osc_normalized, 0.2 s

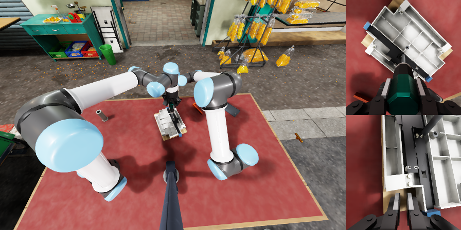R 549 -43 35, -55 11 -82, -23 93 28, 9. L 421 -30 225, -2 -1 -100, 50 87 -2, 33. Camera -89 -5 852, 56 -4 -83, -6 -100 0

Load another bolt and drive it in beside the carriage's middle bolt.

[0.000, 0.000, 0.000, 0.000, 0.000, 0.000, 0.77, 0.000, 0.003, -0.005, 0.000, 0.000, 0.000, 0.99]
